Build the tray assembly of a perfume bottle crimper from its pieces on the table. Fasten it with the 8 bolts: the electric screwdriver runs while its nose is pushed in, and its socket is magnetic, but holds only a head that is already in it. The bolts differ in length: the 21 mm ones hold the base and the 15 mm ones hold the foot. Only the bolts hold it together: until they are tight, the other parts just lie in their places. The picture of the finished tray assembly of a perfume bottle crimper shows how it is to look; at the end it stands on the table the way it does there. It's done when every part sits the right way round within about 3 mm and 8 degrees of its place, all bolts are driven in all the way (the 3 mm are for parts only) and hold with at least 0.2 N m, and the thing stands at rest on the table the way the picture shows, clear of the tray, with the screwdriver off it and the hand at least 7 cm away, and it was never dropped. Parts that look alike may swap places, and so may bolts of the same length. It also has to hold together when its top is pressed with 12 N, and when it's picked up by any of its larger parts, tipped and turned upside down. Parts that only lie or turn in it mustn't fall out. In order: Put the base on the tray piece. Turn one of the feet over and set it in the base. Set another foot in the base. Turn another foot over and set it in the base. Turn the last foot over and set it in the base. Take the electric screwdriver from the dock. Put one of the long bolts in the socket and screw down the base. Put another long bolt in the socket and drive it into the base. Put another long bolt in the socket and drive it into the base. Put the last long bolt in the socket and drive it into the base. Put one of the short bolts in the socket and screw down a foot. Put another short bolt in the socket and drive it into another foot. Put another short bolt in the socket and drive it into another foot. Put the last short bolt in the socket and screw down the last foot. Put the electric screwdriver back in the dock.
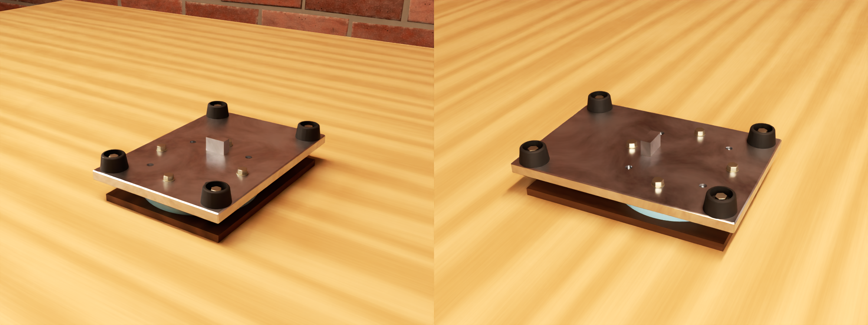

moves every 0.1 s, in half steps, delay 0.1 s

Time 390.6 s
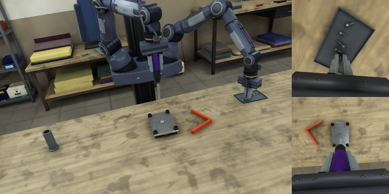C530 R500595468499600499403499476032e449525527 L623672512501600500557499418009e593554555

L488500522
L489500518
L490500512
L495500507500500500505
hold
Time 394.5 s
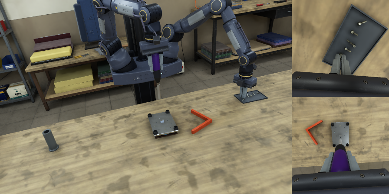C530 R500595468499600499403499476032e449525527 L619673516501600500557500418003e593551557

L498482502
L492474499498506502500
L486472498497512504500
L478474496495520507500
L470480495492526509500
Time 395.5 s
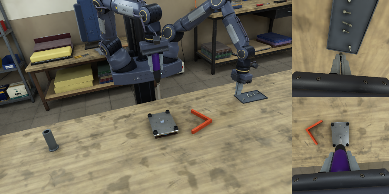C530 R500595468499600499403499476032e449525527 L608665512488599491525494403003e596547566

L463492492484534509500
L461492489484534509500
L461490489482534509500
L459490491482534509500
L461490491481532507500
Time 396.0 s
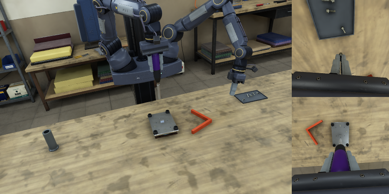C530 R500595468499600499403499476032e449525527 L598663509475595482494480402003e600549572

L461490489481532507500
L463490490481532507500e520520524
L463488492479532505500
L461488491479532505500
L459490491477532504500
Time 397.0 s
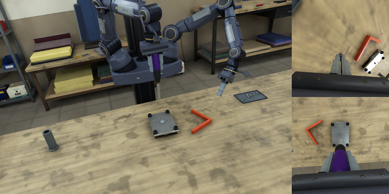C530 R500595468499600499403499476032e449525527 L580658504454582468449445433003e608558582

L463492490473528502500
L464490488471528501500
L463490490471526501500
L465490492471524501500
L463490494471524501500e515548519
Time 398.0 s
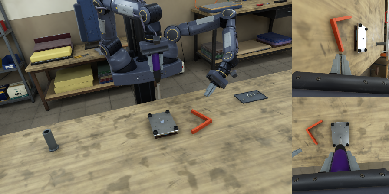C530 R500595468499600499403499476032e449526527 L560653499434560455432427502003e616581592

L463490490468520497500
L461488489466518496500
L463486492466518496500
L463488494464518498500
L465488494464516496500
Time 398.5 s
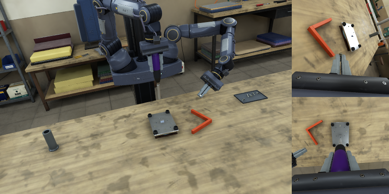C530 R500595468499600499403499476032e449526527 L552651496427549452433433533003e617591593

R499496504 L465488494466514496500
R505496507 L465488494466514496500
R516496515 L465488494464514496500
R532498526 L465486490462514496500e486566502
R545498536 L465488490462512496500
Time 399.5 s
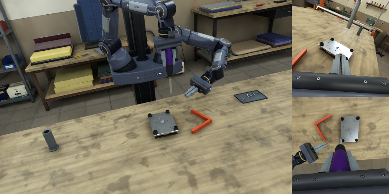C530 R517595480499600499403499476032e458525530 L534646491418521447443479579003e611623595

R548498539 L471492493472504495500
R530496525 L480492497480502497500
R517496517 L488494498488502498500
R505498507 L494498501
L496498501498500500500
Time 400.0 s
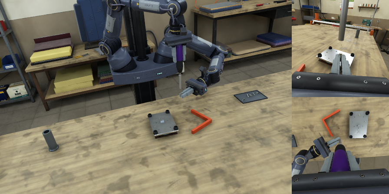C530 R528595488499600499403499476032e464526533 L528644489416512446446498584003e606633594

R498496502
hold
hold
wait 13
R495502503
R495508503
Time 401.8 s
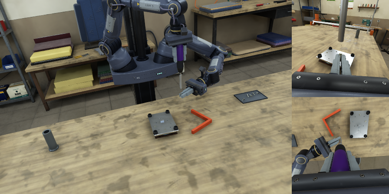C530 R528596489499600499403499476032e464526533 L528644489416511446446499584003e606634594

R495518503
R495526503
R495528505
R495524503
R498520502
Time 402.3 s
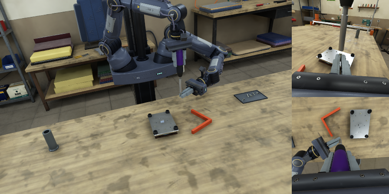C530 R528603489499600499403499476032e465526532 L528644489416511446446499584003e606634594

R498516502
R500512502
R500514502
R500512502
R498510502
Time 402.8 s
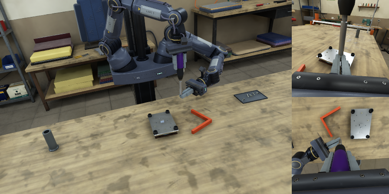C530 R528606489499600499403499476032e465527531 L528645489417512446446499584002e606633594

R498504502
R498502502
R498500502
R498498502
R498496502
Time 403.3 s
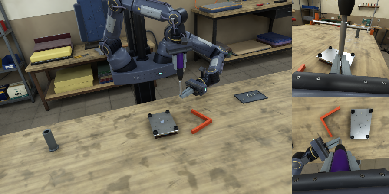C530 R528605489499600499403499476032e465527531 L528645489417512446446499584003e606633594

hold
R498498502
hold
hold
hold
hold
hold
hold
hold
hold
R498500502
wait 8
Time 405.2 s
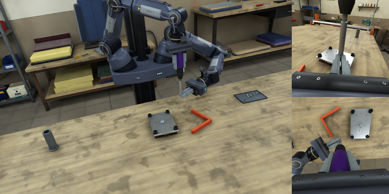C530 R528604489499600499403499476032e465527532 L528644489417512446446499584003e606633594

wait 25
L498498502500500500515
hold
hold
L498496500498500500500
hold
hold
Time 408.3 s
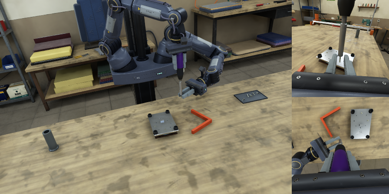C530 R528605489499600499403499476032e465527532 L528644489416512446446500584018e606633594

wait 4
R496496501
R492494499
R487492496
R474494485 L496500501502500498500
R461498477 L492504499503500494500
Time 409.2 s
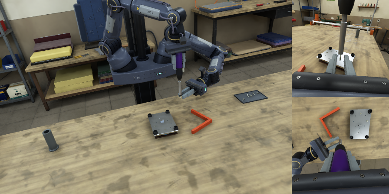C530 R526604488499600499403499476032e463526531 L528644489417512446446499584018e606633594

R449506467 L483510493508500489500
R440516461 L472514487511500482500e521448451
R430524456 L465520482517502474500
R427528455 L459524477519500471500
R428532457 L457526476522500467500
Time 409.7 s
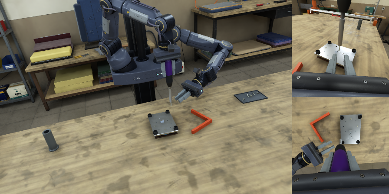C530 R512609478499600499403499476032e457527528 L522649485419530449446499584018e610622584

R441536466 L459526479520500467492
R457538478 L461528477520500467500
R475538490 L463532477520500469500
R486530498 L464532475517500472500
R494520501 L467530478514498478500
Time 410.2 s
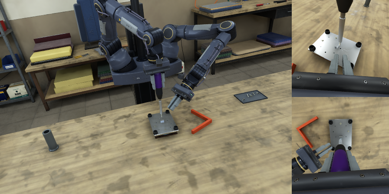C530 R500620471499600499403499476032e451529523 L511658478434562458446499584010e599581549

L474528485509498485500
R499500504 L481526491505500493500
L489524496503500496500
R500496502 L494520497500500498500
L496510499
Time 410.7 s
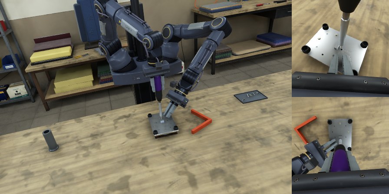C530 R500622471499600499403499476032e451529523 L507664475439569461445499584010e590576541

L498504500
L498504502
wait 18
R498498502
R497498506
R497500508
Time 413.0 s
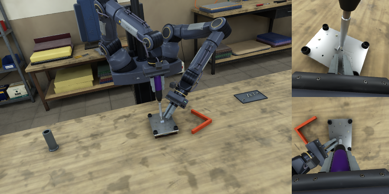C530 R500622471499600499403499476032e451529523 L506665475438568460445499584010e590577540

R497502506
R497504504
R496502501
R496500501
R496500501
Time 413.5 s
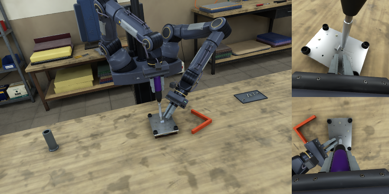C530 R499623472499600499403499476032e451529523 L506665475438568461445499584010e590577540

R498502502
R498502502
R498502502
R498502502
R498502502
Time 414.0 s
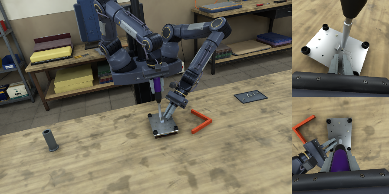C530 R499624472499600499403499476032e451529523 L506665475438568461445499584010e590577540

hold
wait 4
R498498502
R500492502
R500488502
hold
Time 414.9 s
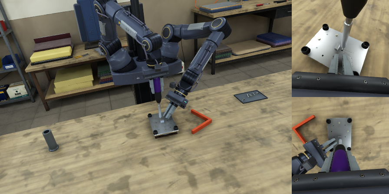C530 R499624472499600499403499476032e451529523 L506665474438568461445499584010e590577540

hold
hold
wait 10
R502498500
hold
R502498502
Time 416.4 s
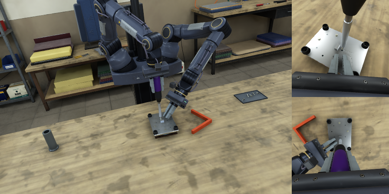C530 R499623472499600499403499477032e451529523 L506665475438568460445499584010e590577540

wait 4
R498498502
R498500502
R500502502
R500502502
R500502502
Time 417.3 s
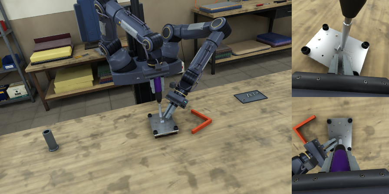C530 R499624472499600499403499476032e451530523 L506665475438568461445499584010e590577540

R500502502
R500502502
hold
hold
hold
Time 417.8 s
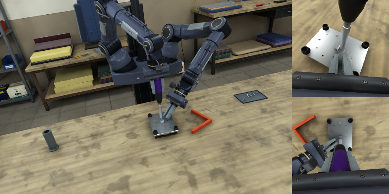C530 R500625472499600499403499476032e452530522 L506665475438568461445499584010e590577540

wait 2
R498498502
R498502502
R498504502
R498504502
R498504502
R498506502
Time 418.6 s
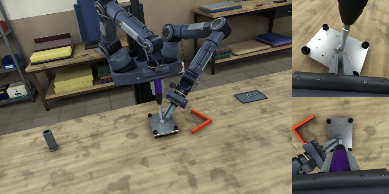C530 R499627472499600499403499476032e452530522 L506665475438568461445499584010e590577540

R498506502
R498504502
R497504504
R497506504
R497506504
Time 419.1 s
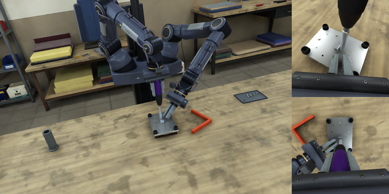C530 R499628472500600498403499477032e452531522 L506665475439568461445499584010e590577540

R498508502
R498510502
R498510502
hold
hold
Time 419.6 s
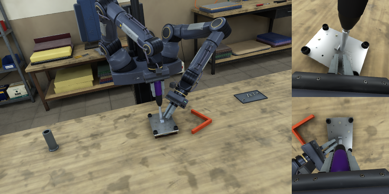C530 R499629472500600499403499477032e452531521 L506665475439568460445499584010e590577540

hold
hold
hold
hold
R497508504
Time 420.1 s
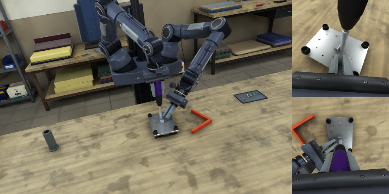C530 R499629472500600499403499477032e452531521 L506665475438568461445499584010e590577540

R497510504
hold
hold
R495510503
hold
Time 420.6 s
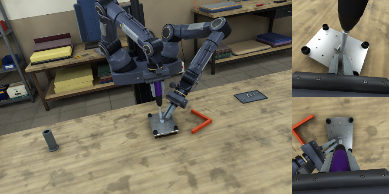C530 R499629472500600498403499476032e452531521 L506665475438568461445499584010e590577540

hold
R497510504
hold
R497510504
hold
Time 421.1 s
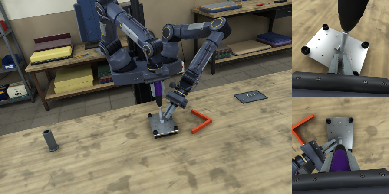C530 R499629472500600498403499477032e452531521 L506665475438568461445499584010e590577540

hold
R497510504
hold
R497512504
hold
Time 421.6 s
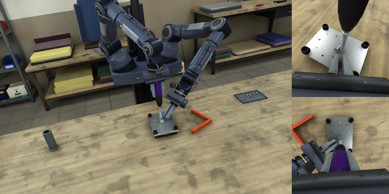C530 R499629472500600498403499477032e452531521 L506665475438568461445499584010e590577540

R495510503
hold
hold
R497510504
hold
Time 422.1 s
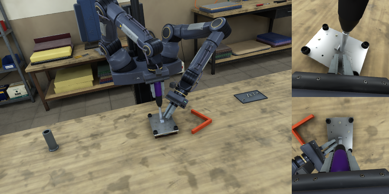C530 R499630472500600498403500477032e452531521 L506665475438568461445499584010e590577540

R497512504
hold
hold
hold
hold
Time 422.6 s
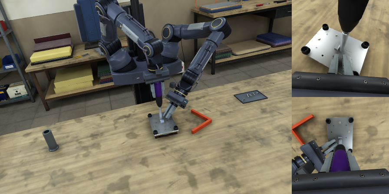C530 R499630472500600498403499477032e452531521 L506665475438568461445499584010e590577540

hold
hold
hold
hold
R497510504
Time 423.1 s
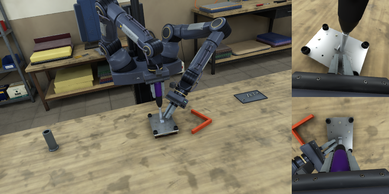C530 R499630472500600498403499477032e452531521 L506665475438568461445499584010e590577540

R497512504
hold
hold
hold
hold
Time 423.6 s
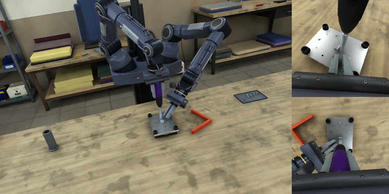C530 R499630472500600498403499476032e453532521 L506665475438568461445499584010e590577540

hold
hold
hold
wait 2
Re523498508
hold
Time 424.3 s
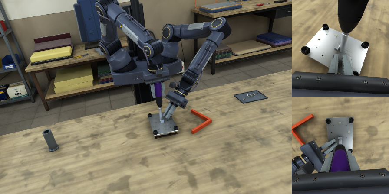C530 R499630472500600498403499477032e453532521 L506665475439568461445499584010e590577540

R497510504
hold
hold
hold
hold
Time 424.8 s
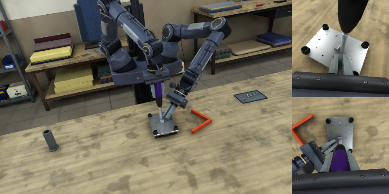C530 R499630472500600498403499477032e455531522 L506665475438568461445499584010e590577540

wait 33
R497508504
R498506502
R498502502
R498498502
R498492502
R500488502
R500474500
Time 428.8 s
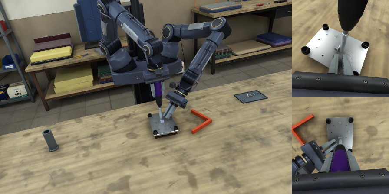C530 R499629472500600499403500477032e455530523 L506665474438568461445499584010e590577540

R500454500
R500436498
R501422496 L501500506
R499414494 L505488507
R500410490 L510474510
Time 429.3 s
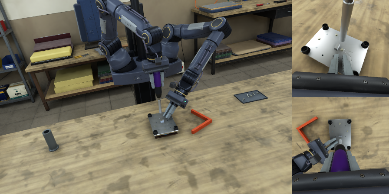C530 R500612470499600499403499476032e452526527 L507664475439569461445499584010e590576540

R500416490 L520458514502498498500
R498426487 L531452518504496499504
R497446491 L549462523511494498500
R498464498 L569478524515490496500
R500480502 L587492527519486495500
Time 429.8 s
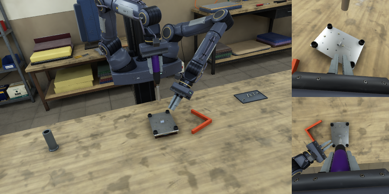C530 R500596468499600499403499476032e451525528 L516655479441572462442495581013e594569547

L596502531523484494500
L600506533524482492500
L600504533522480492500
L600502533522480492500
R498498502 L600502531522480492500
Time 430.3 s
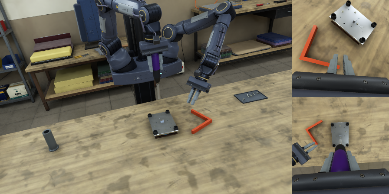C530 R500595468499600499403499476032e451524529 L542656487452582469429484569014e601562560

L604504532522478490500e510482534
L602506534522478490500
L600504533520478489500
L598502533518478489500
L594504530518478487500
